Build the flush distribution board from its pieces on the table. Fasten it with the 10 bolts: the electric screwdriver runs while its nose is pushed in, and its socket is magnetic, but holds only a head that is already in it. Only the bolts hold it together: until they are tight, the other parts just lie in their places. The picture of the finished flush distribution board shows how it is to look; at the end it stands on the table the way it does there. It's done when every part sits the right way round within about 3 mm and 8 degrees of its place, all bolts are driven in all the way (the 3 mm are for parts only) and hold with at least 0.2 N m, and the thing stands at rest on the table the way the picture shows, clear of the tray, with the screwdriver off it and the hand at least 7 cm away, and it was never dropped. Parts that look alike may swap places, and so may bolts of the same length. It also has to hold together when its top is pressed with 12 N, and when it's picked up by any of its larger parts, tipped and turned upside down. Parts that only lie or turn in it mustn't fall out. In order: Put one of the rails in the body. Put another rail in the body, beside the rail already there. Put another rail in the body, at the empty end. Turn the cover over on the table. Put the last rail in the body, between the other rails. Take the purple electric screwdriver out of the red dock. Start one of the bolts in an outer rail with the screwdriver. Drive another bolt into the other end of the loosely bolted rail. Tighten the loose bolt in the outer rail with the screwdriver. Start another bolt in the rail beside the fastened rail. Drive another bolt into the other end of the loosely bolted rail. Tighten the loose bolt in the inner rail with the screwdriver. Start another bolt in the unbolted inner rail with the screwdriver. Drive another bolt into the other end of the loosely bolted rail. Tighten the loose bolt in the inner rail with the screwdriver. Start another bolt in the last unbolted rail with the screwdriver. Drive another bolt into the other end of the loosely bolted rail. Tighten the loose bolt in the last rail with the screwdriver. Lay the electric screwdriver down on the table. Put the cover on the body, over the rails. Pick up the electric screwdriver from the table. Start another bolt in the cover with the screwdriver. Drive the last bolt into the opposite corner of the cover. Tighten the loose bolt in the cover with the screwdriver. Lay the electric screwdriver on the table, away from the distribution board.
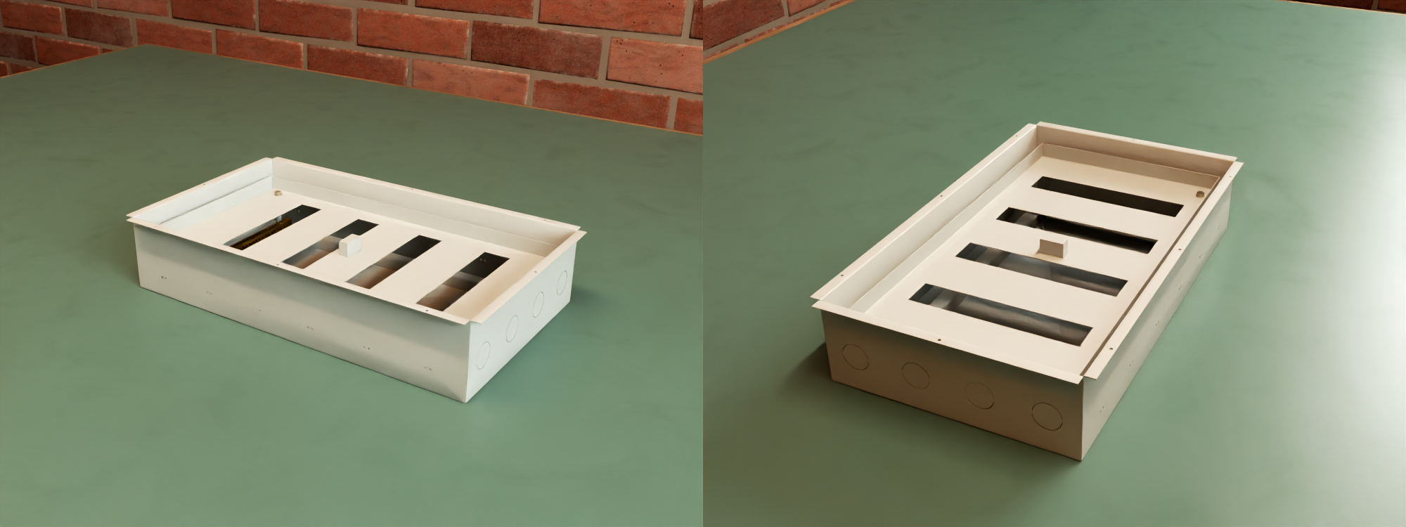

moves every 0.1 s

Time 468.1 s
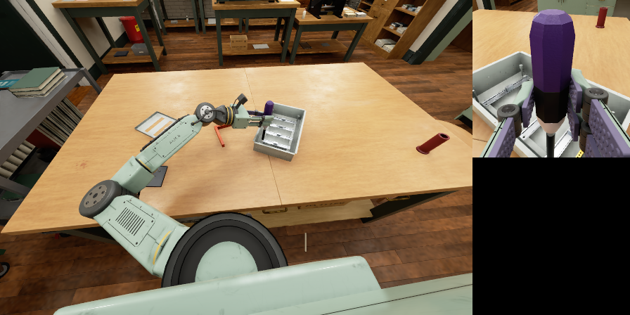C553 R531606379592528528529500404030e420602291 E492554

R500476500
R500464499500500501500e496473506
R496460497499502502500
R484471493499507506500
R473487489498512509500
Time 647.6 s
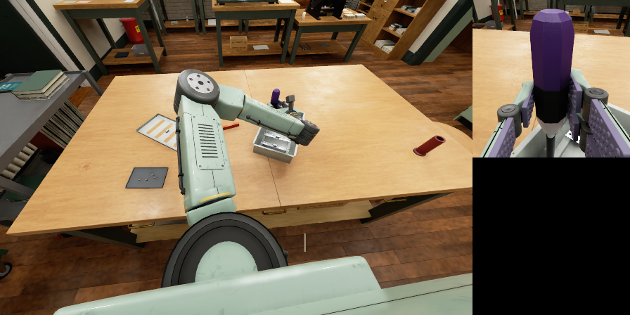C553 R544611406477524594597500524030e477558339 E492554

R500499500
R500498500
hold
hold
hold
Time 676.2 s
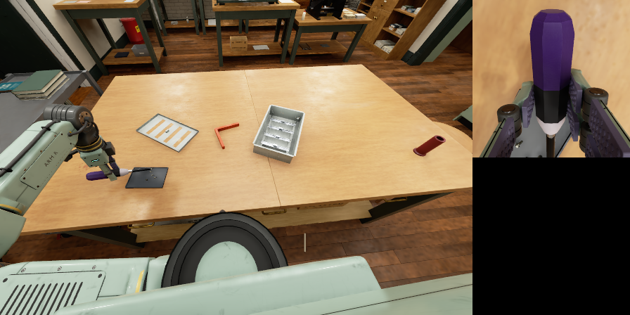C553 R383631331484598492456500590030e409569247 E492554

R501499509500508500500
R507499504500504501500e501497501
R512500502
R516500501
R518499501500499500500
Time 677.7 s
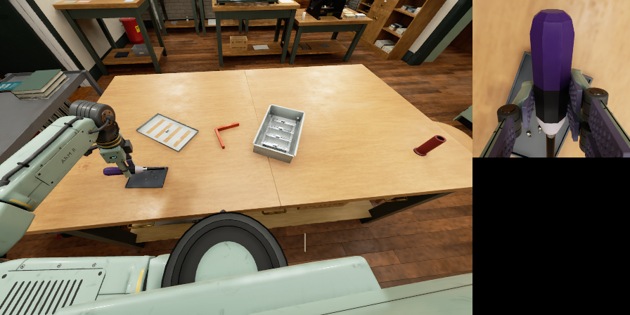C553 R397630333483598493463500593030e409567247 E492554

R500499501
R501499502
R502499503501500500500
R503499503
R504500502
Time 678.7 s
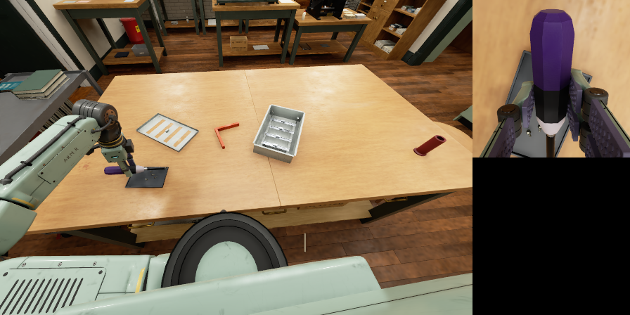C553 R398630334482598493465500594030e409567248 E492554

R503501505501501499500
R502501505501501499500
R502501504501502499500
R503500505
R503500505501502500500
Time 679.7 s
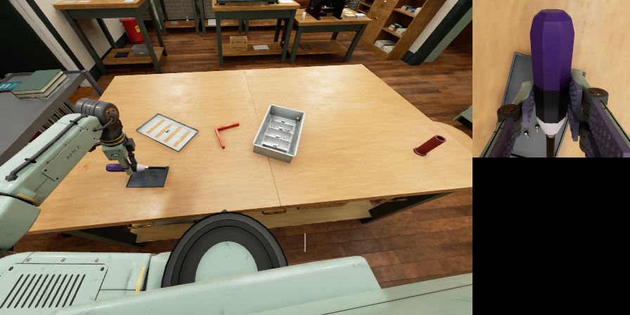C553 R398631337482598494471501596030e409568250 E492554

hold
hold
R503500500501498500500
R502498495501494500500
R500496491501491500500
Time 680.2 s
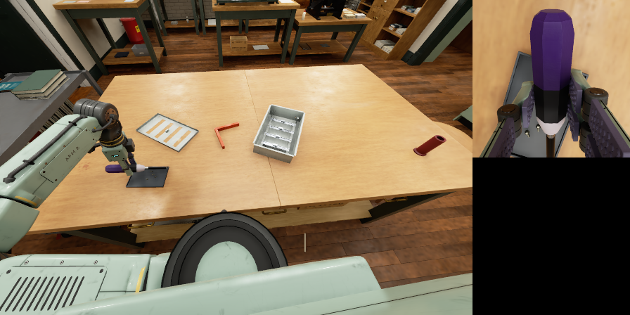C553 R398630335482598494467500594030e409567249 E492554

R495494491501493499500e501495492
R489493492
R485492491
R487494491
R492496495
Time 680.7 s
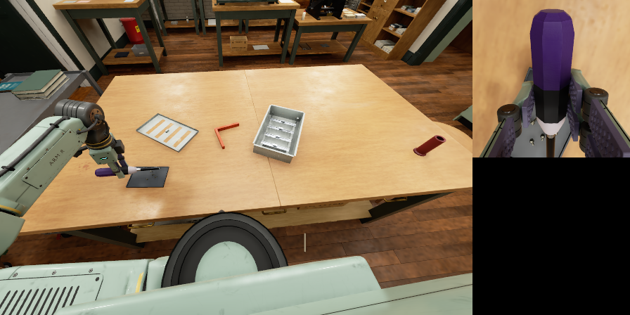C553 R393628331484598494463500593030e409566245 E492554

R497498498
hold
hold
hold
hold
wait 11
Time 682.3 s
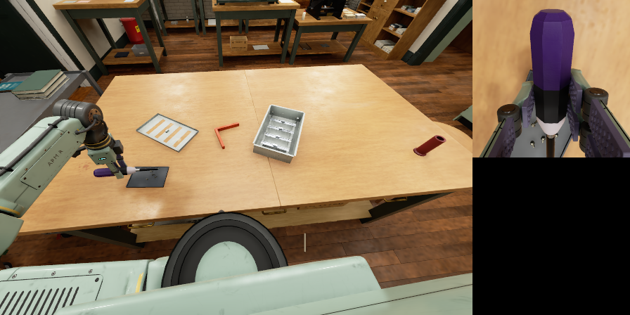C553 R392628330483598494463500593030e409566244 E492554

hold
hold
hold
hold
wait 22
R501493500499501500500
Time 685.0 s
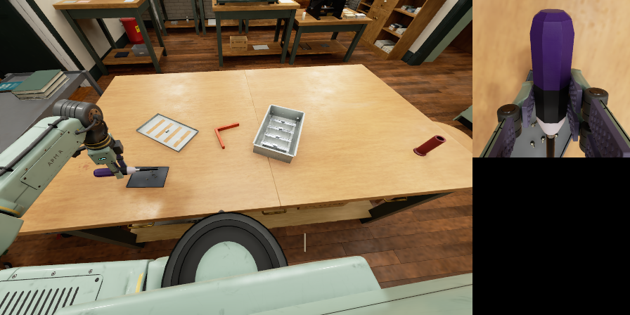C553 R392627330484598494463500593030e409566244 E492554

R501484501
R511473509499505503500e503482508
R524465519498510506500
R538460528498514508500
R544460530498515509500e506471532
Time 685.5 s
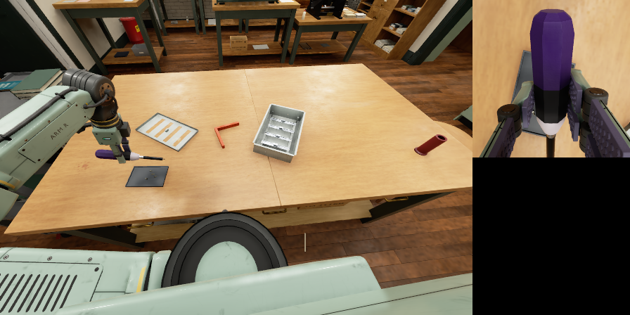C553 R404611339474596494478500597030e411556251 E492554

R547463531498515509500
R549465532498516509500e511472537
R551470531499516509500
R552472531500516510500e516477537
R553475529501516510500
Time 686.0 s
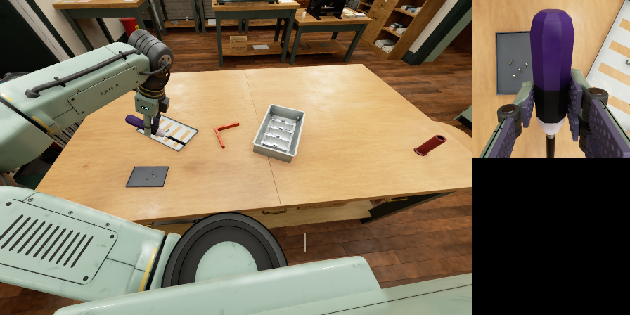C553 R430594356456590503507500600030e417543271 E492554

R555477528501517510500e520479537
R559480529502518510500
R563482529503518510500e523492545
R566486529504518510500
R566489528504518510500
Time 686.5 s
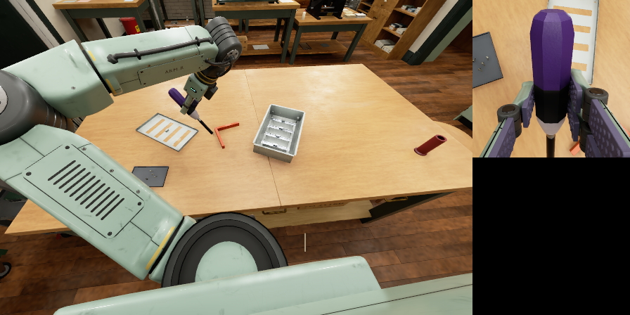C553 R463585371444579523538500592030e429536293 E492554

R567490525505519510500
R567490521506519510500
R566492519507519509500e533503538
R567493520507519508500
R569495520507519508500
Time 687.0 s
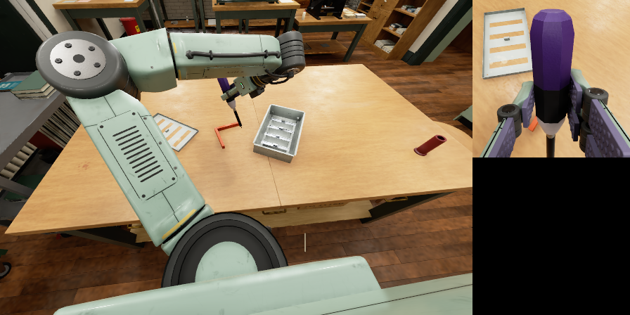C553 R498581382444565551567500574030e448534314 E492554

R566495517508518508500
R565497515509519507500
R564498514509519506500e534511525
R564500512509519506500
R562503510510519505500
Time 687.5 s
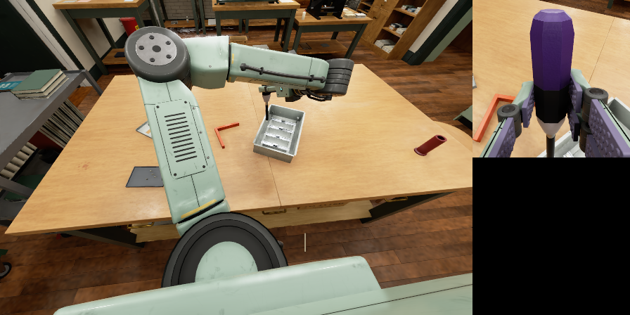C553 R533580390458549577588500548030e468537328 E492554

R560506508511519505500e531510516
R555508507510519504500e524521517
R554512507510519503500
R554516505511518503500
R548518503510517502500
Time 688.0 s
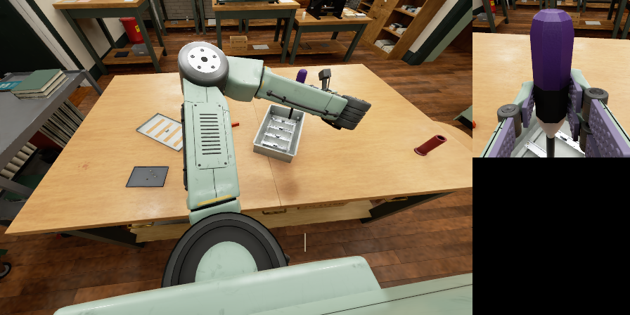C553 R563586393483529594599500517030e484544336 E492554

R539521503508514501500
R524526503505510500500
R511532502503505500500
R502531501501502500500
R499525501e504511504
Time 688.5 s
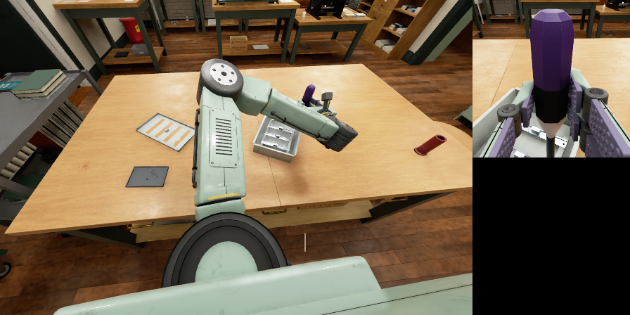C553 R572601394495523597600500505030e491553340 E492554

R499515500
hold
hold
hold
hold
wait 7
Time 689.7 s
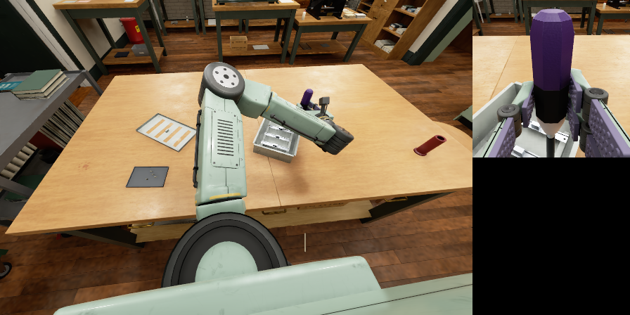C553 R572604394495523597600500505030e492555340 E492554

hold
hold
hold
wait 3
R500502500
R501507501
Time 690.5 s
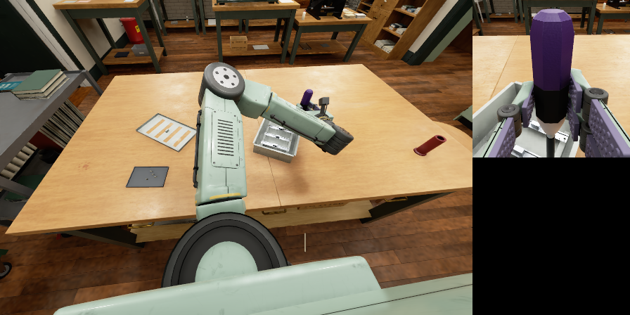C553 R572605394495523597600500505030e492555340 E492554

R502511502
R501510501
R500507500
R499503500
R500501500
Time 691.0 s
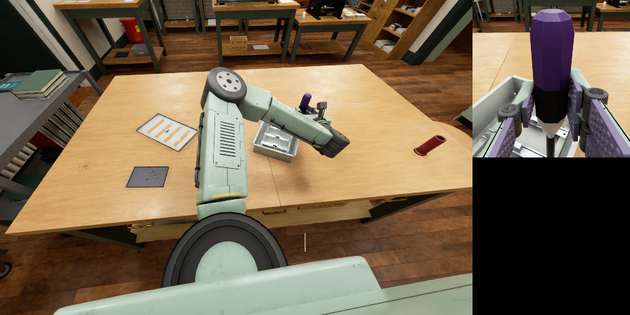C553 R572609394495523597600500505030e493558341 E492554

R500500500
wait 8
R501500500
hold
R501501500
R500501499
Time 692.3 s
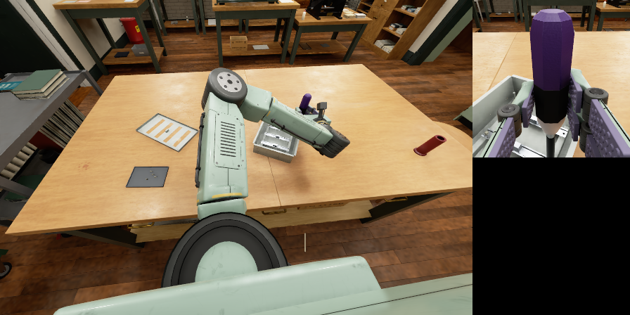C553 R572609394495523597600500505030e493558341 E492554

R500501499
R500501500
R500502500
R500502500
R500502500
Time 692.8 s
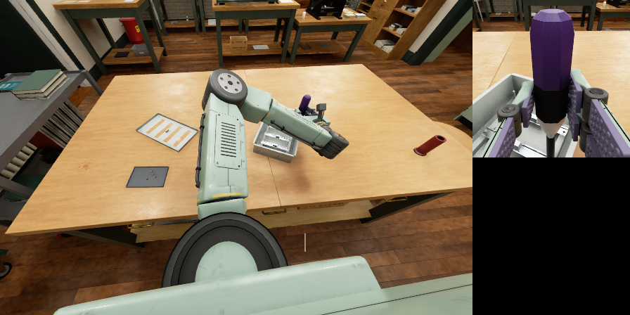C553 R572610394495523597600500505030e493559342 E492554

R500502500
R500499500
hold
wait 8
R500500500
R501501500
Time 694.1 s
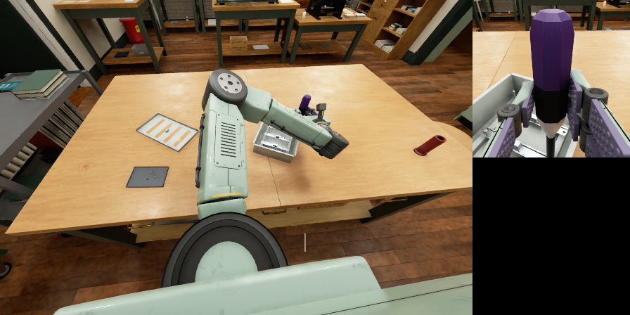C553 R572610394495523597600500505030e493559341 E492554

R502502499
hold
R501502499
R500502499
R499502498
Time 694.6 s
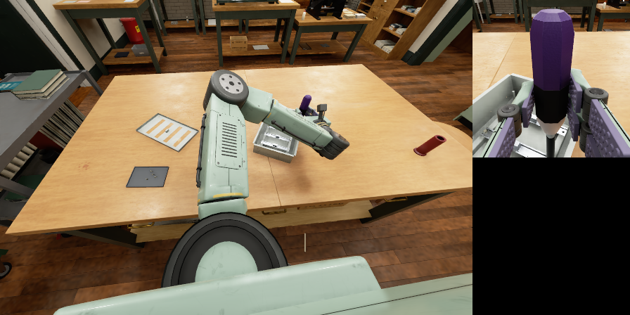C553 R573610394495522597600500505030e494560342 E492554

hold
R498502500
R498502501
R498502501
R499502502
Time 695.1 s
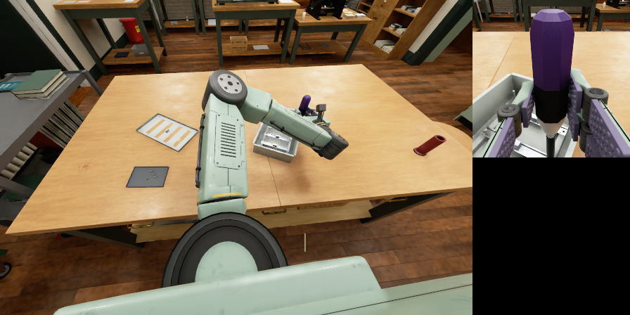C553 R572610394495523597600500505030e493560342 E492554

R500502502
hold
R501502500
R502502499
hold
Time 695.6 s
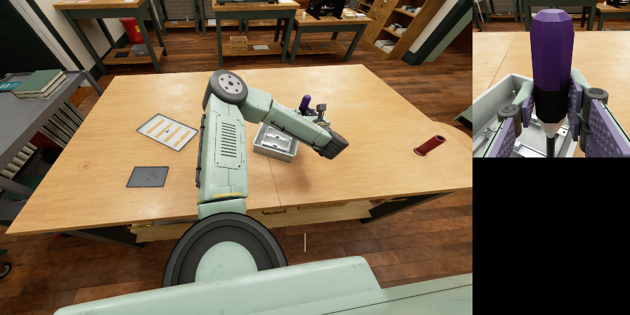C553 R573610394495523597600500505030e494560342 E492554

R500501498
R499501498
R498502498
hold
hold
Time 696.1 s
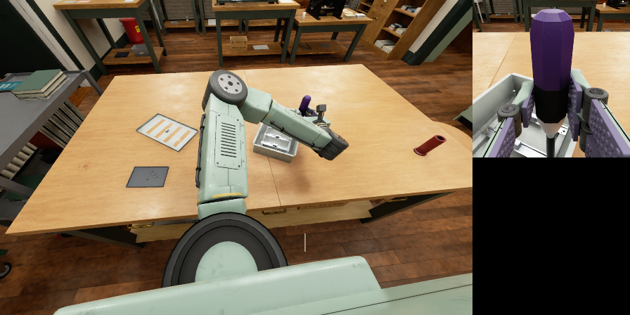C553 R572610394495522597600500505030e493560342 E492554

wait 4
R499502500
R498502501
R498502502
R499502503
R500502503
R501501503
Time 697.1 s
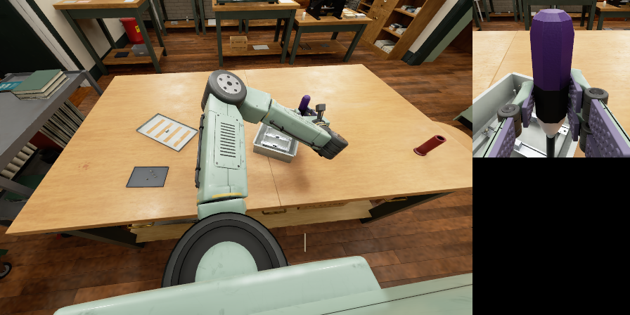C553 R572611394495523597600500505030e493560342 E492554

R502501502
R502501501
R502501500
R501501499
R500501498
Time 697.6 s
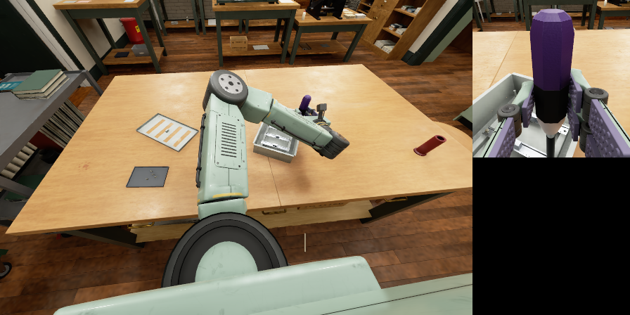C553 R573611394494523597600501505030e494560342 E492554

hold
R499501499
R499501500
R499502501
R500502502
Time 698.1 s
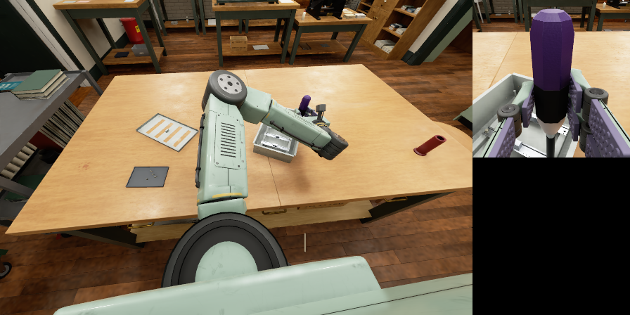C553 R572611394495523597600500505030e493560342 E492554

R501501501
R501501501
R502501500
hold
R501502499
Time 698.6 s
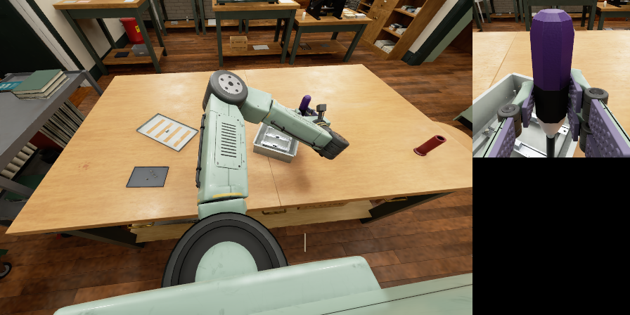C553 R573611394495523597600501505030e494560342 E492554

R499502499
R499502500
hold
R501501502
R502501503
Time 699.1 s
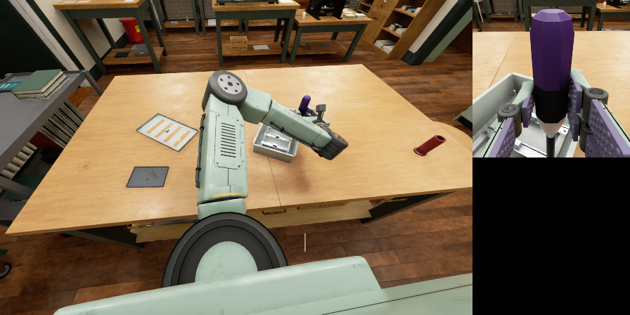C553 R572611394495523597600500505030e493560342 E492554

hold
hold
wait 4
R500501500
hold
R500503500
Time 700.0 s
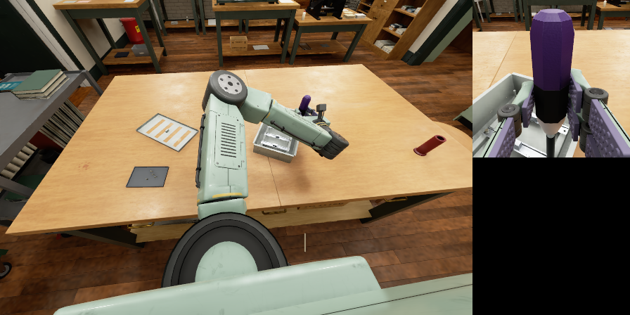C553 R572611394495523597600501505030e493560342 E492554

R500505501
R500506501
R500506501
hold
hold
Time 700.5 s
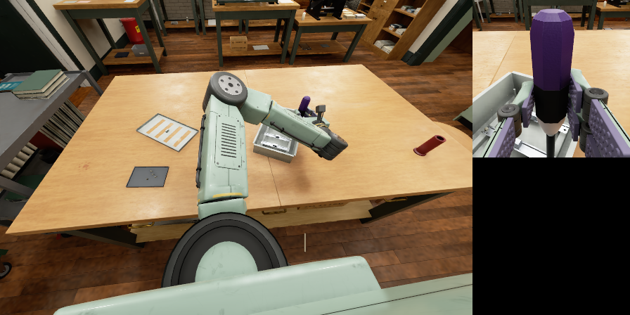C553 R572612394495523597600501505030e494561342 E492554

hold
R500505500
hold
hold
hold
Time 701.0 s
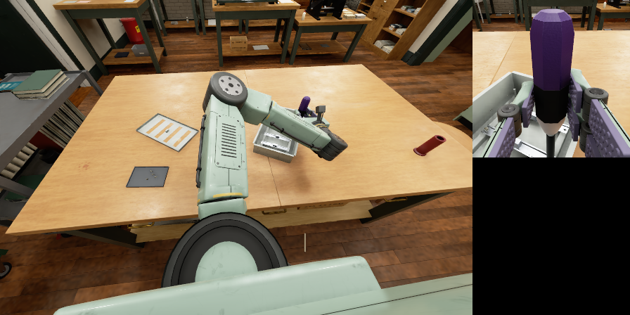C553 R572612394495522597600500505030e494561342 E492554

hold
hold
hold
R501505501
hold
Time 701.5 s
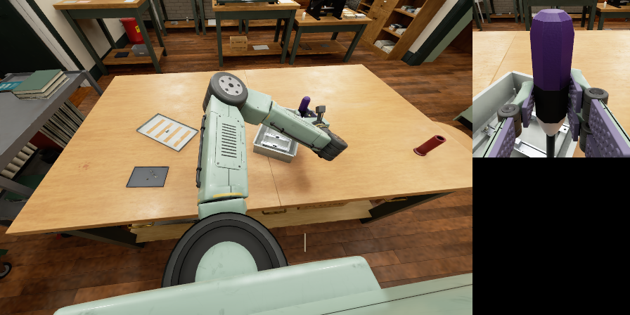C553 R572612394495523597600501505030e494561342 E492554

hold
hold
hold
hold
hold
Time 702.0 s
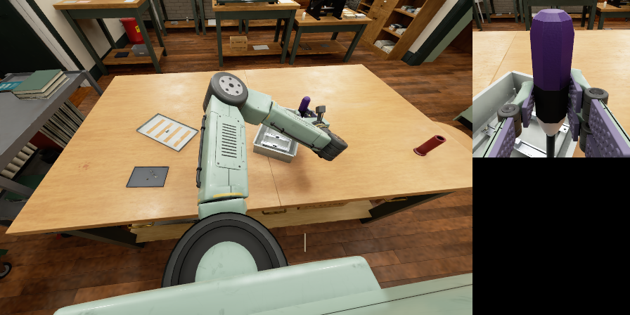C553 R572612394495523597600501505030e494561342 E492554

hold
hold
hold
hold
hold
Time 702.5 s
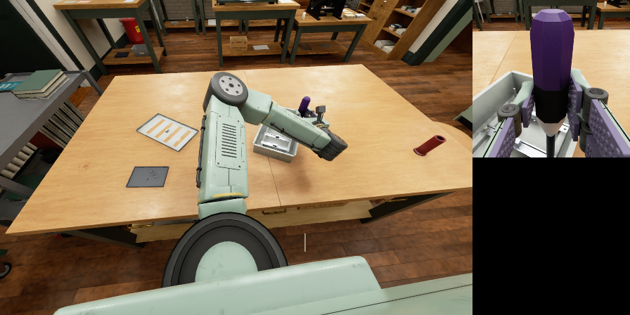C553 R572612394495523597600501505030e494561342 E492554

R501504501
hold
hold
hold
hold
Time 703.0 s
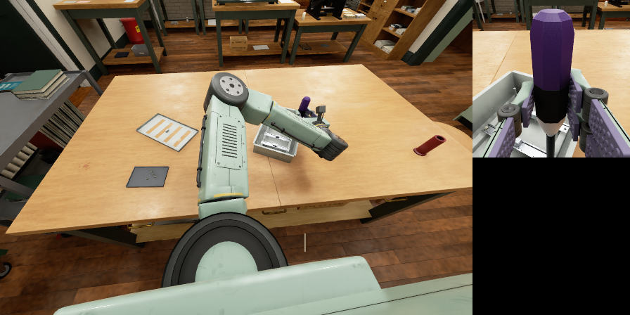C553 R572612394494523597600501506030e494561342 E492554

hold
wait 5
R500502501
R500500500500500499500
R500499500500498500500
R501499500500497500500
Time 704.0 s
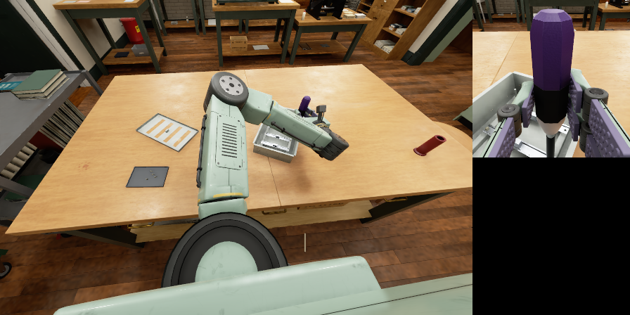C553 R572611394493523597600501507030e494561342 E492554

R501499500
R501497500500498499500
R500495500
R501492500
hold
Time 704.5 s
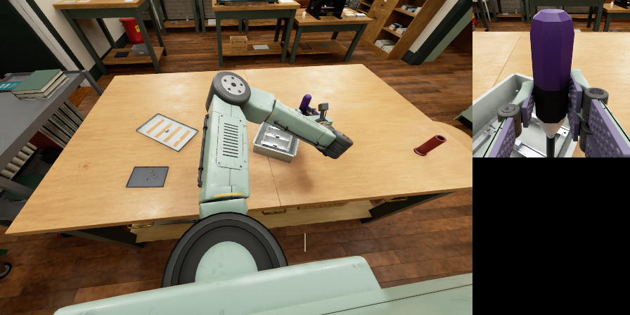C553 R573609394491523597600500509030e495561342 E492554

hold
R499500500
hold
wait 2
R500501500
R500503500
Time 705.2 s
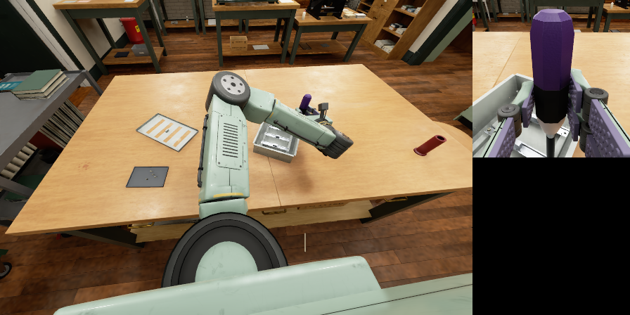C553 R572610394491523597600500510030e495560342 E492554

R500504500
R500504500
R500504499
R500504499
R501504500499498500500
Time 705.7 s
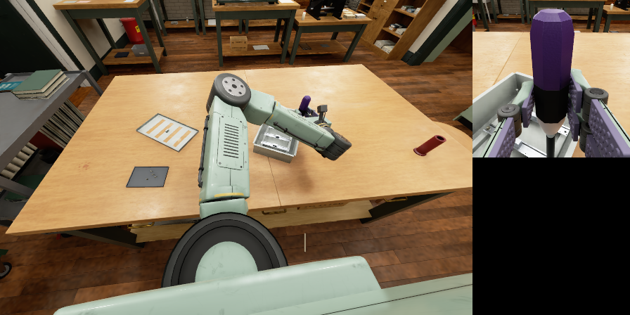C553 R573611394491522597600500510030e496562342 E492554

R501503500499497500500
R501501500
R500499500499499500500
R500496500e501494499
R500495500
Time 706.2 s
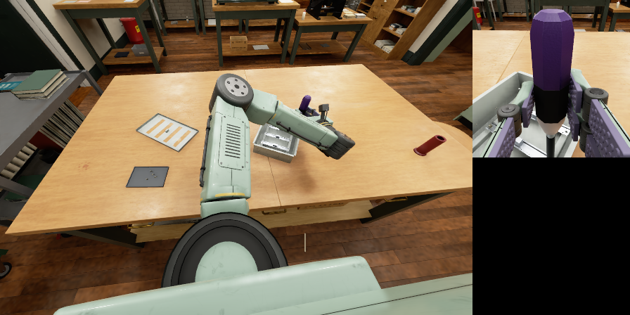C553 R573611394487523596599500513030e497561342 E492554

hold
hold
hold
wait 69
R500498500
R500492500
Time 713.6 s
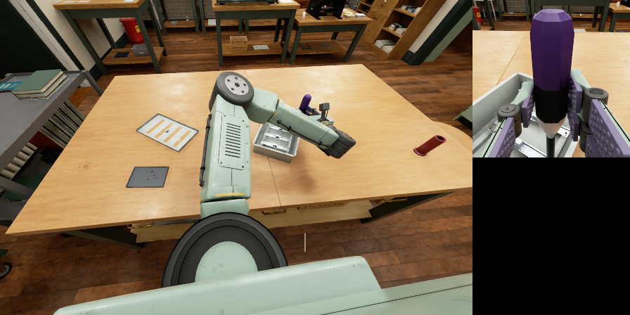C553 R573610394487523596599500513030e497561342 E492554

R499484500
R487482504500499500500
R473486510500497500500
R461494515501495500500
R456498518501495500500
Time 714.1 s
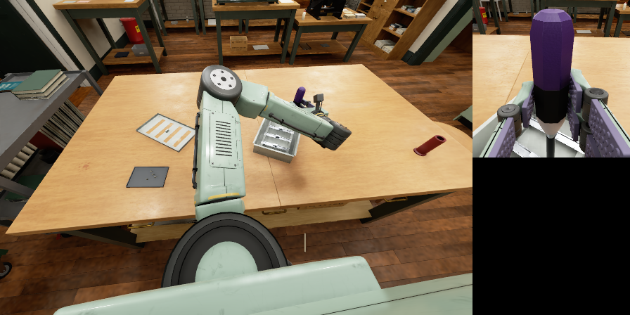C553 R563603398484523596599500516030e489556340 E492554

R454500519501495500500e469494493
R457500517500495500500
R468502512500496500500
R481503508500497500500
R491502504
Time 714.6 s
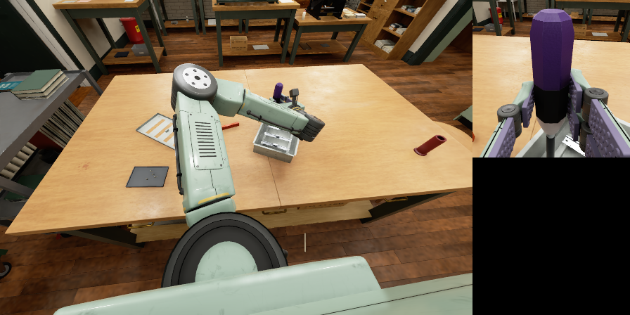C553 R544604405477523595597500524030e476555338 E492554

hold
R499499500
hold
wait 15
R501503500
R501507500
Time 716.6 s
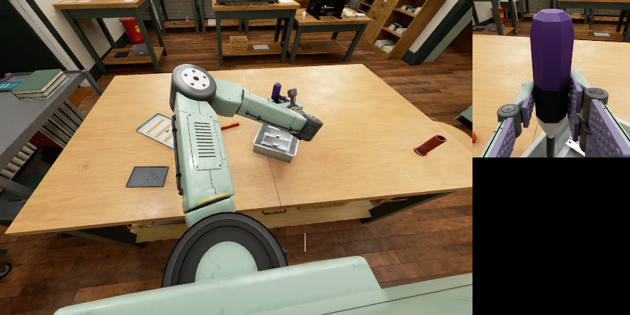C553 R544605406476523594597500524030e476555338 E492554

R501510500
R501509500
R500506500
hold
R500500500
